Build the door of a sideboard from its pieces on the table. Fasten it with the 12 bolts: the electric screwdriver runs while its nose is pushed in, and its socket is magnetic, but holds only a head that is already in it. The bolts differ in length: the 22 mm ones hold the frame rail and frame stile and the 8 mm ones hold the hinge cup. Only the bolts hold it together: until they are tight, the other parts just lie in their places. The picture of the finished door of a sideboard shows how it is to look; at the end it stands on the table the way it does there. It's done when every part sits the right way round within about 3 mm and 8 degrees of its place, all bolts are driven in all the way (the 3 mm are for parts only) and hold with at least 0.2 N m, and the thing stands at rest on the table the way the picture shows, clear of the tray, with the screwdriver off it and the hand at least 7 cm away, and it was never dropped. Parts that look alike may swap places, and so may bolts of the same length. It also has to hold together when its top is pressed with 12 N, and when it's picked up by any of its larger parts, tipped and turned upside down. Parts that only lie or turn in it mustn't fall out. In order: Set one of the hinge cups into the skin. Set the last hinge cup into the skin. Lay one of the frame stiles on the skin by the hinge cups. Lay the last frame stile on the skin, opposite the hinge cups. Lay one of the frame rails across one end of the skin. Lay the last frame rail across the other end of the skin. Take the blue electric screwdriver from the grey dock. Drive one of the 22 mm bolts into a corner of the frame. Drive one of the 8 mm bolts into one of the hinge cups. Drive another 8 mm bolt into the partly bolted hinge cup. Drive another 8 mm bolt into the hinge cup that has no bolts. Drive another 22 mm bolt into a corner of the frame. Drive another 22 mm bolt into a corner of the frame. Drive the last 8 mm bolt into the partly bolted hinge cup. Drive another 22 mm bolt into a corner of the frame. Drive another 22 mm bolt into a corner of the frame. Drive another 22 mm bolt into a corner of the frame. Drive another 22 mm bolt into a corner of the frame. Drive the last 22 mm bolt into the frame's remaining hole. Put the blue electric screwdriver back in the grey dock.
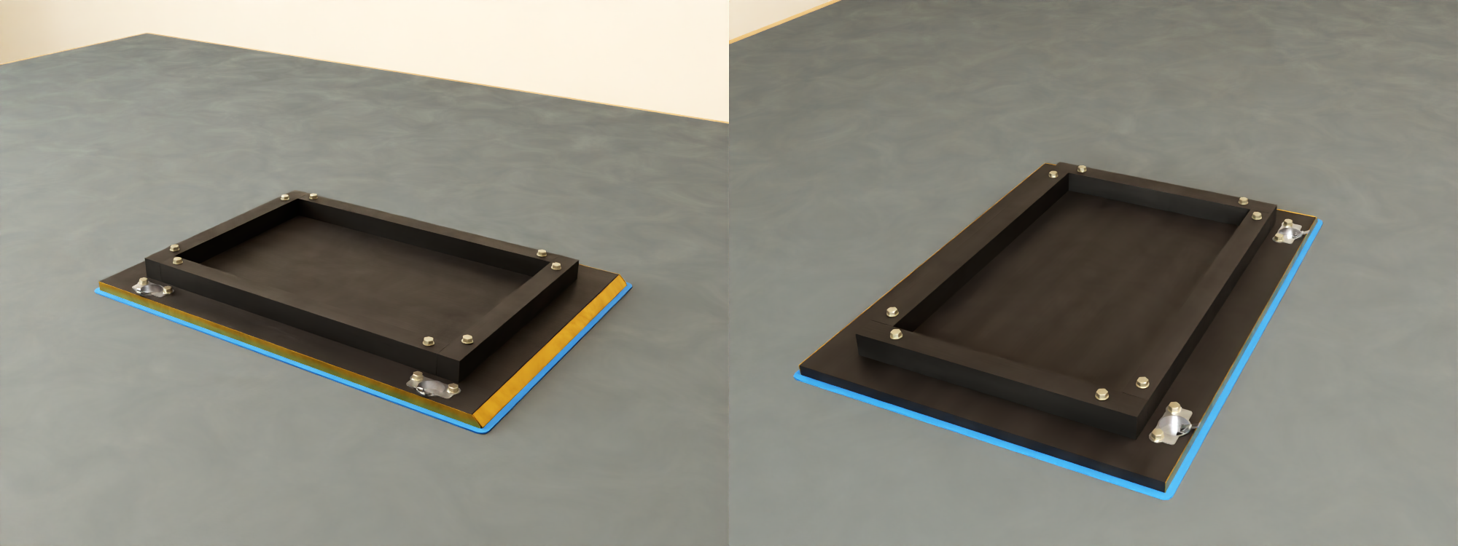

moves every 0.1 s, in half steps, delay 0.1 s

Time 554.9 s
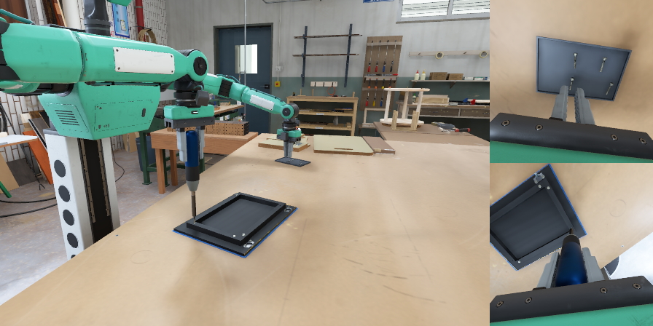C515 R463542422500600500421500438034e402485352 L550584589500600500570500429012e471503632

R498500500
hold
hold
hold
R496498499
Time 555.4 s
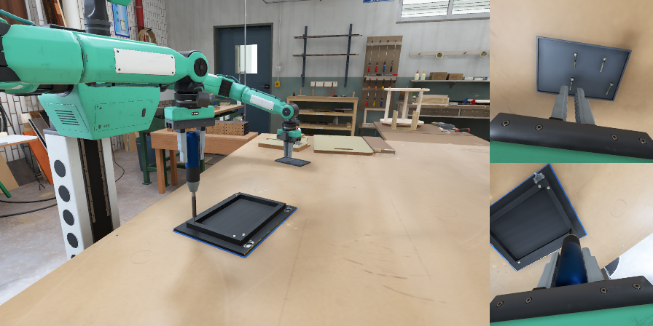C515 R463542422500600500421500438034e402485352 L550584589500600500570500429012e471503632

hold
hold
hold
hold
hold
hold
